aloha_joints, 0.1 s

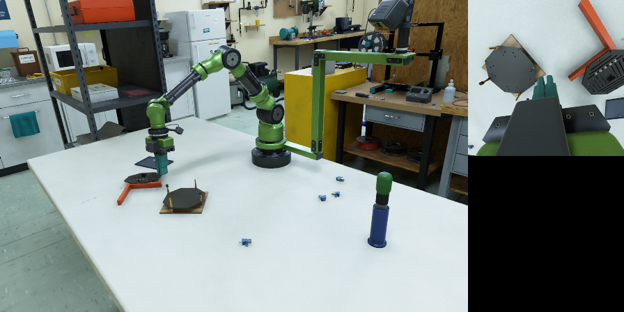R joints 0 34 -13 90 -1 63 -54, 482 -62 97, 10 8 -99, 30 -95 -4, 5. Camera 946 965 590, -56 -73 -38, -77 63 -6
[0.004, 0.592, -0.229, 1.567, -0.023, 1.092, -0.943, 0.06]

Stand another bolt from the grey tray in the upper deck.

[0.038, 0.615, -0.284, 1.536, 0.034, 1.098, -0.795, 0.05]
